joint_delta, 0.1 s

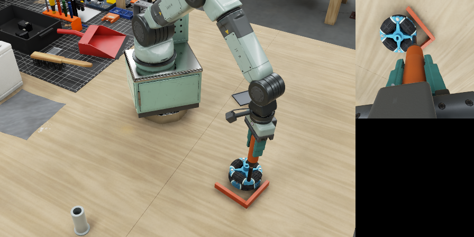R joints -19 42 4 92 -4 47 -65, 493 163 207, -1 -1 -100, 100 1 -1, 33. Camera 1254 -290 1082, -72 20 -66, 27 96 0

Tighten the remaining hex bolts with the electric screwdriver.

R499503499503500494503490
